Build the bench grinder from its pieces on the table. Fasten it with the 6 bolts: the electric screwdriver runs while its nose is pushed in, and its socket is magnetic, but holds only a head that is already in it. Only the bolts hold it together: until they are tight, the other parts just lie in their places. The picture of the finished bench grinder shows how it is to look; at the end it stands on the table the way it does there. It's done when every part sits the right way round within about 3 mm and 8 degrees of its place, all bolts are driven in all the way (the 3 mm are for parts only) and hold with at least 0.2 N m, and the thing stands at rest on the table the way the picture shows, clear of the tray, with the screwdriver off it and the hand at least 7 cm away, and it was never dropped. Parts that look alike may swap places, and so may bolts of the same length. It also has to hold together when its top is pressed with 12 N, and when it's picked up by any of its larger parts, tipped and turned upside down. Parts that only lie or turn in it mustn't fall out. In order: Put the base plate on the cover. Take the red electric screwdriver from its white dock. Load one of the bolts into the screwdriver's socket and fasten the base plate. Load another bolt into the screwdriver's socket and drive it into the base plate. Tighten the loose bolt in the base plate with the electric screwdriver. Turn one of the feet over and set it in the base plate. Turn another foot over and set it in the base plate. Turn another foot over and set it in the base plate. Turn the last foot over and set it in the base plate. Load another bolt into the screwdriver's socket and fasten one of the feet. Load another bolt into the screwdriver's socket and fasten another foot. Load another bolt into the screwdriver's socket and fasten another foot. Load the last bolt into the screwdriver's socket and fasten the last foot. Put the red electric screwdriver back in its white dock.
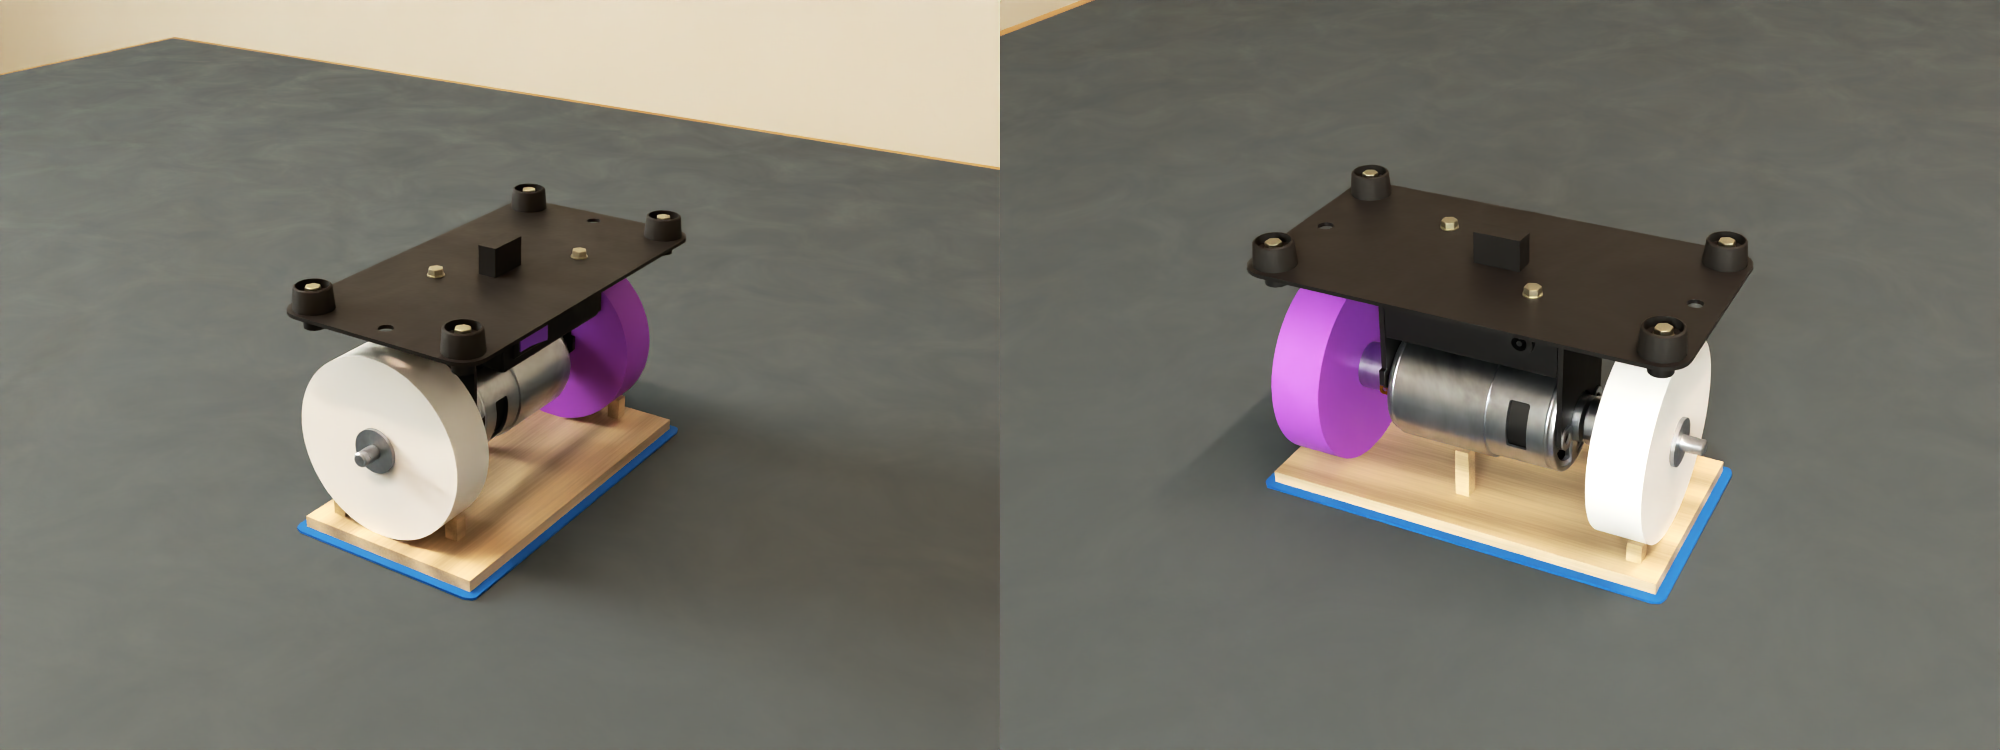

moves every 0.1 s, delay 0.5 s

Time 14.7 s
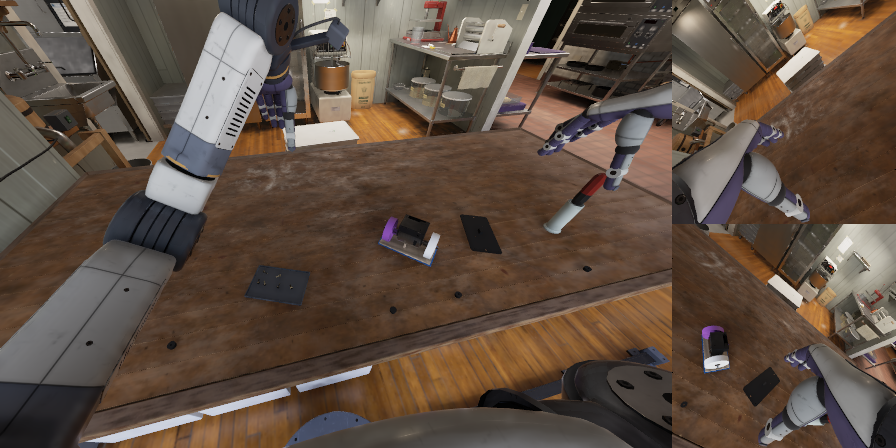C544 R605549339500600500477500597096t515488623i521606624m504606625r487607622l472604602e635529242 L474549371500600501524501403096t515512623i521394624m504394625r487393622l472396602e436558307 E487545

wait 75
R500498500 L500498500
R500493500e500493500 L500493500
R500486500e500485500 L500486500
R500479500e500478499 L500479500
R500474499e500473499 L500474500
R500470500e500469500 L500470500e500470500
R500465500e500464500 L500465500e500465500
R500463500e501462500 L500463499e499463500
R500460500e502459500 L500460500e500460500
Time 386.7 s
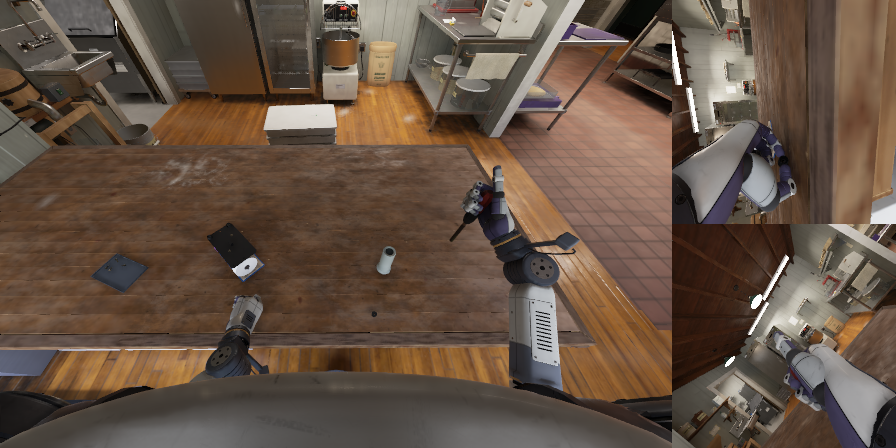C552 R573590348413479544547484587000t568594580i522540575m505533561r488530558l473540569e583630230 L428673305437566540449503414003t518466605i518439606m506457569r491460561l479461555e401614201 E500552

Lm500499498l500499498
Lr500499499
Li500505498m500499499r500498499
Lm500499499l500499500
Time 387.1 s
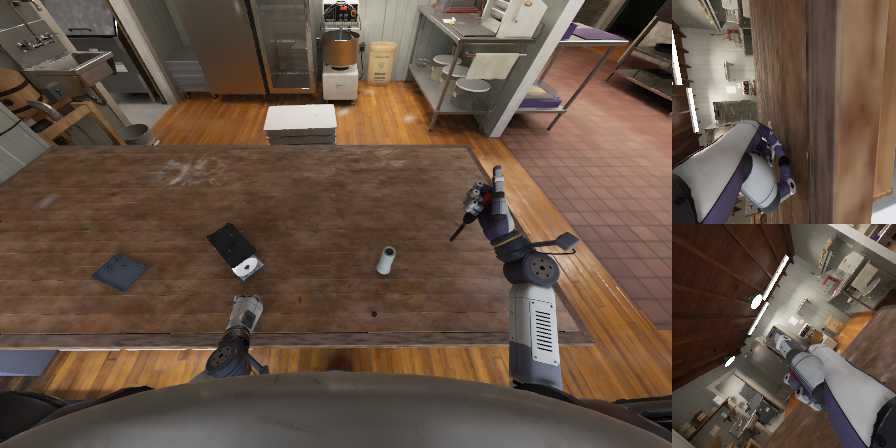C552 R573590348413479544547484587000t568594580i522540575m505533561r488530558l473540569e583630230 L428673305437566540449503414003t518466606i518439607m506457565r491460558l479460553e401614201 E500552

hold
hold
hold
hold
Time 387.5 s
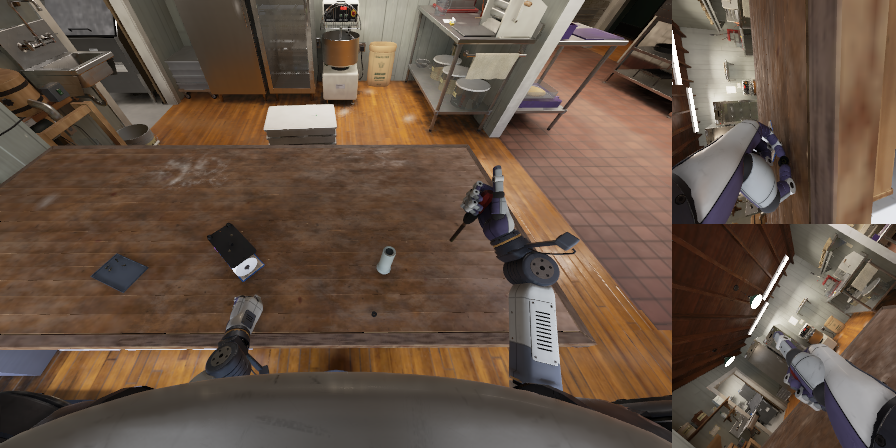C552 R573590348413479544547484587000t568594580i522540575m505533561r488530558l473540569e583630230 L428673305437566540449503414003t518466606i518439607m506456563r490459556l479459551e401614201 E500552

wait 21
L500499500t500497499i501504498
L500496500t500498499m500500501
L500490501499500498500i501503498m500501502r500500501l500501501
L500481505497502494500i500503499m500501503r500500502l501501502
L500473510494504489500t500498499i500502499m500501503r500501503
L500468517490507484500l501501502
L502466522486508480500t500499500m500500502r500501502
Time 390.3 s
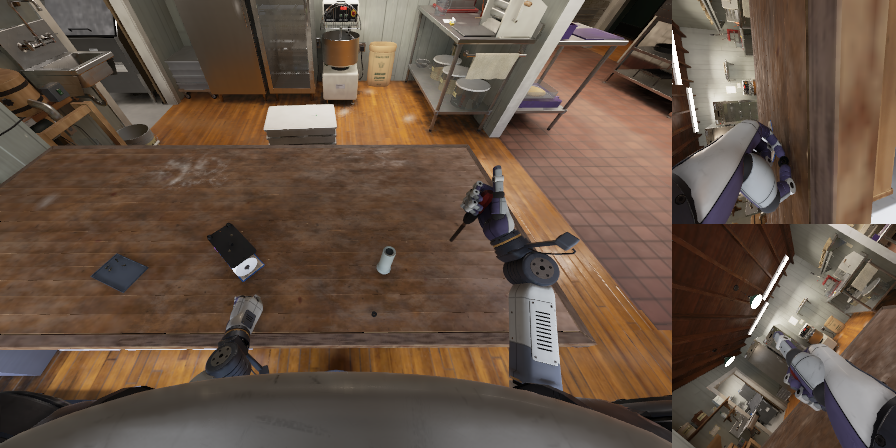C552 R573590348413479544547484587000t568594580i522540575m505533561r488530558l473540569e583630230 L428673305437567540449503414004t518466606i518440607m506455562r490458556l478458551e401614200 E500552

L502466525483510477500m500500502l500501502
L502468525482510477500r500500501
L502468525482510478500t500498499e452444562
L501470524481508479500m500500501r500500501
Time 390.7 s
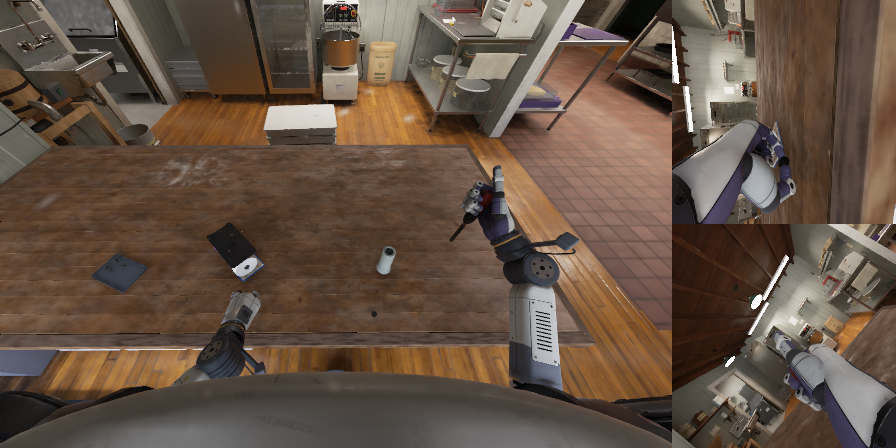C552 R573590348413479544547484587000t568594580i522540575m505533561r488530558l473540569e583630230 L428665307445574538447504415003t518466606i518440607m506456566r490458558l479459553e390609207 E500552

L500473524481508480500
L501478524481508480500
L501483526480508480500
L502487527479509480500
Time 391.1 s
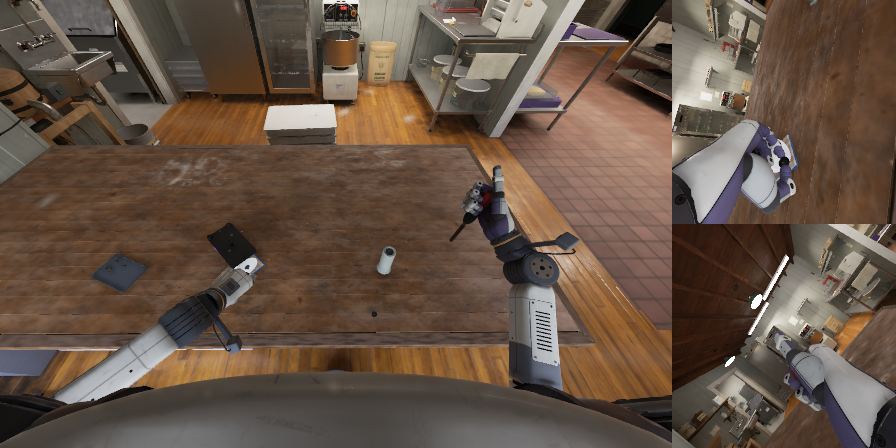C552 R573590348413479544547484587000t568594580i522540575m505533561r488530558l473540569e583630230 L430655315469591527439503421003t517467606i518440607m506456568r490459560l479460555e374598223 E500552

L503492527478509480500
L504496527478509480500m500500501
L504500527477509481500
L504504526477510483500
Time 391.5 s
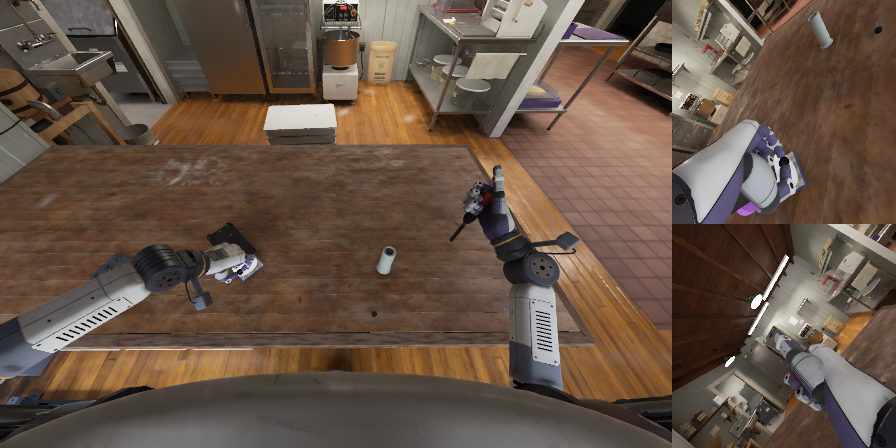C552 R573590348413479544547484587000t568594580i522540575m505533561r488530558l473540569e583630230 L431645323495600506431501428003t517466606i518440607m506456568r490459561l479460555e364582242 E500552

L504509522480509486500
L503514517484506490500
L501515510490503494500
L500511505
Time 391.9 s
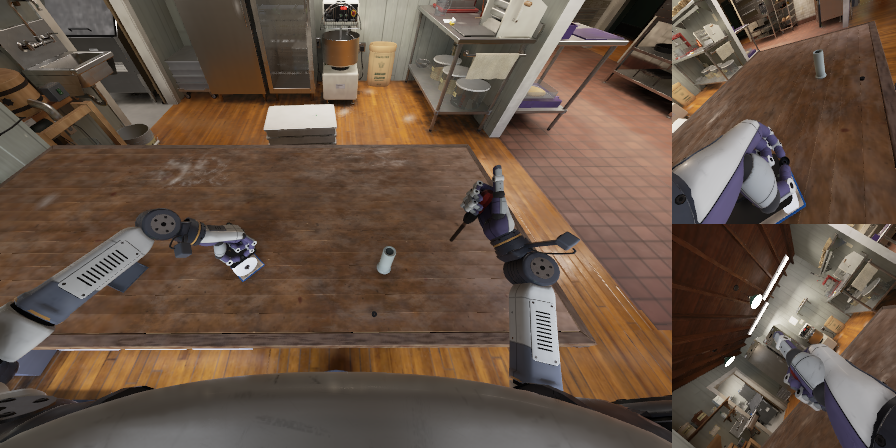C552 R573590348413479544547484587000t568594580i522540575m505533561r488530558l473540569e583630230 L433642332520595476423500436003t517466606i518440607m506456568r490459561l479460555e371591256 E500552

L500507501
hold
hold
hold
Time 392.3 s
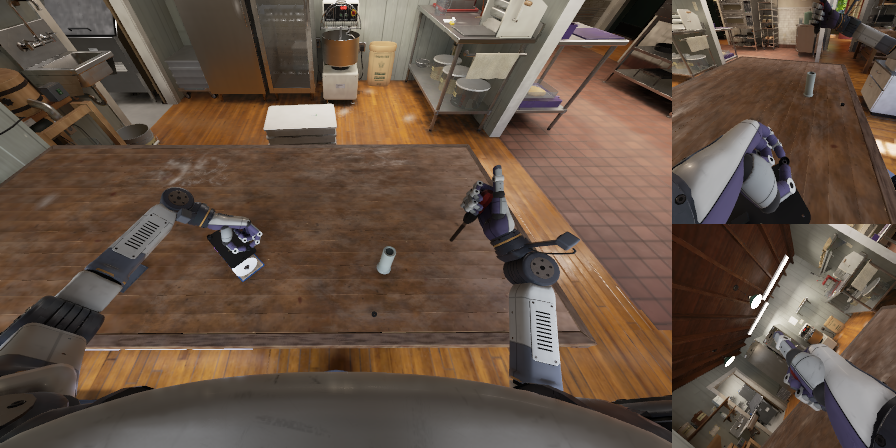C552 R573590348413479544547484587000t568594580i522540575m505533561r488530558l473540569e583630230 L435644339533580449416500445003t517466606i518440607m506456569r490459561l479460555e384599273 E500552

hold
hold
hold
hold
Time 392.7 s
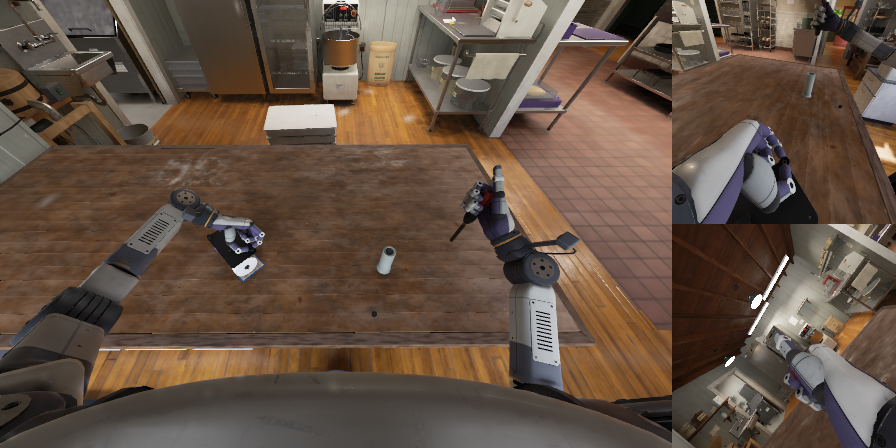C552 R573590348413479544547484587000t568594580i522540575m505533561r488530558l473540569e583630230 L435647341534577446416500446003t517466606i518440607m506456569r490459561l479460555e387600277 E500552

Li500501500
hold
L500500500500501500500
Li500502499
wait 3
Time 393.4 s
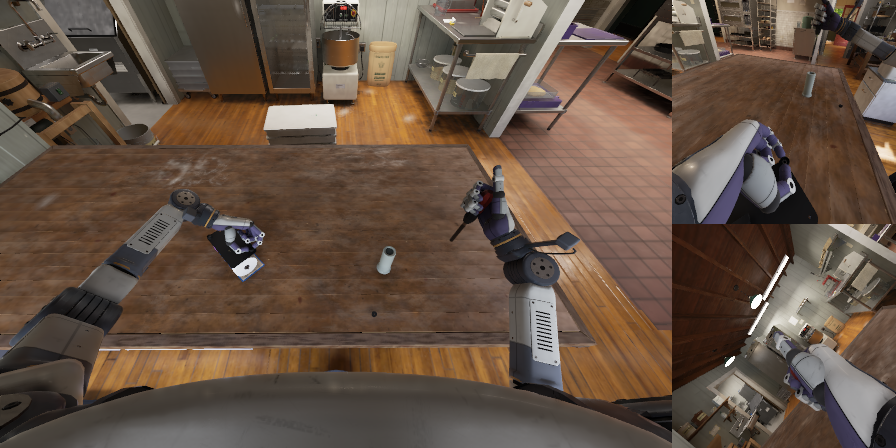C552 R573590348413479544547484587000t568594580i522540575m505533561r488530558l473540569e583630230 L435647341534577446416500446003t517466606i518440607m506456569r490459561l479460555e387600277 E500552

hold
L499502501
L499504501
L499506501
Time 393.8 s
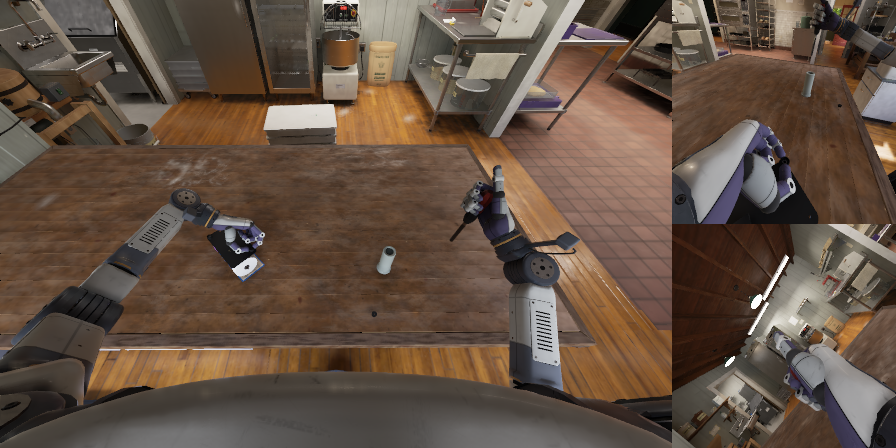C552 R573590348413479544547484587000t568594580i522540575m505533561r488530558l473540569e583630230 L435647341534577446415499447003t517466606i518440607m506456569r490459561l479460555e387600277 E500552

L500506500
L500506500
L500505500
L500504500
L500503500
L500500500t500499500
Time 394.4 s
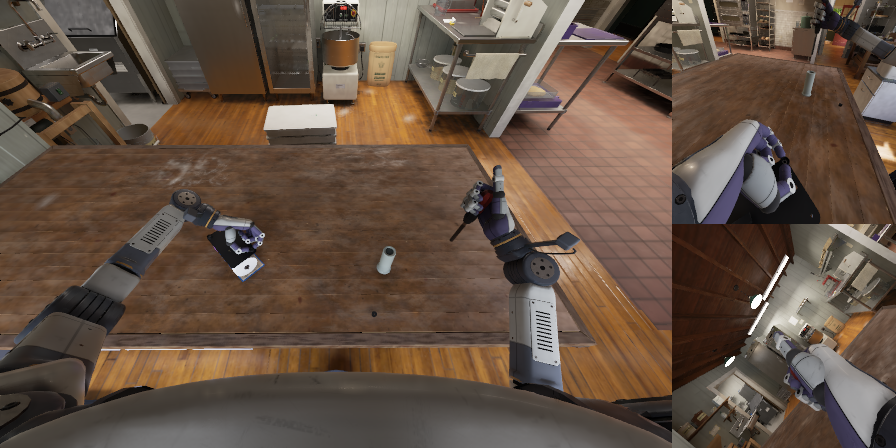C552 R573590348413479544547484587000t568594580i522540575m505533561r488530558l473540569e583630230 L435649341534577446415500447003t517466606i518440607m506456569r490459561l479460555e388601277 E500552

hold
hold
hold
hold
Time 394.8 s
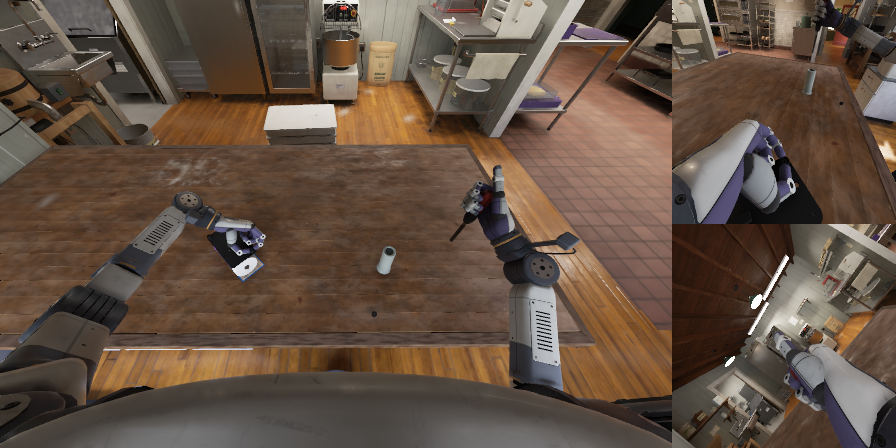C552 R573590348413479544547484587000t568594580i522540575m505533561r488530558l473540569e583630230 L435650341534577446415499447003t518466606i518440607m506456569r490459561l479460555e389601278 E500552

hold
hold
Li500501500
Lt500501500i500499500
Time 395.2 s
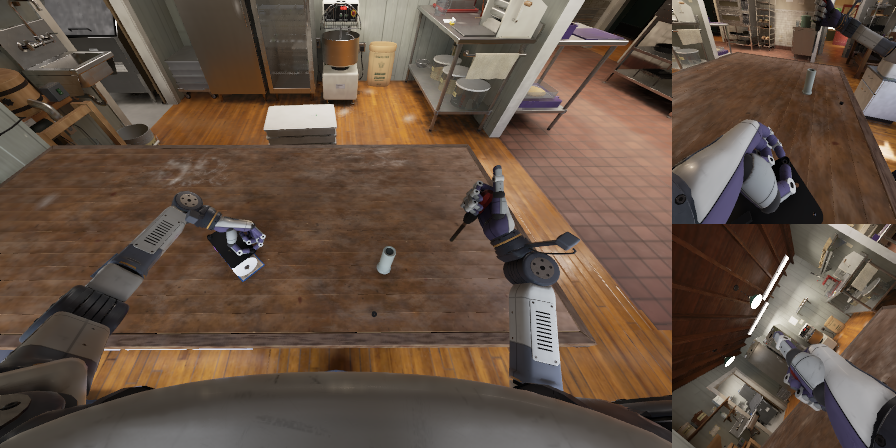C552 R573590348413479544547484587000t568594580i522540575m505533561r488530558l473540569e583630230 L435650341534577446415499447003t518466606i518440607m506456569r490459561l479460555e389601278 E500552

Lt500503501i500497500
Lt500505501i500495500
hold
hold
Lt499502500
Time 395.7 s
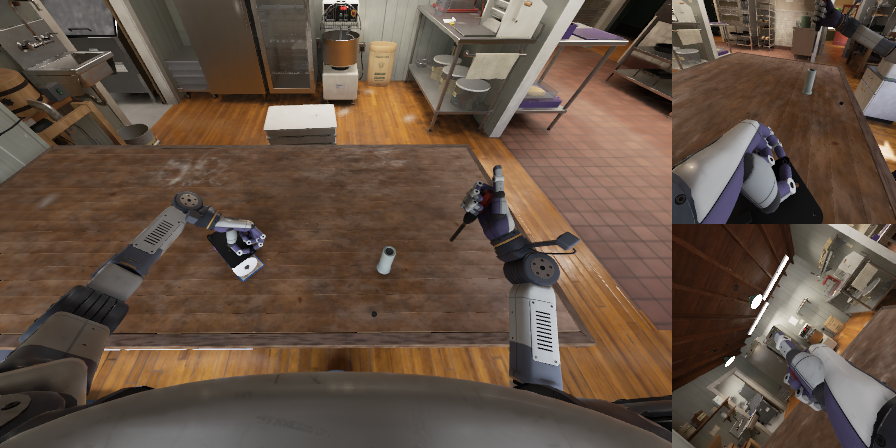C552 R573590348413479544547484587000t568594580i522540575m505533561r488530558l473540569e583630230 L435650341534577446415499447003t518466606i518440607m506456569r490459561l479460555e389601278 E500552

hold
hold
hold
Lt500501500
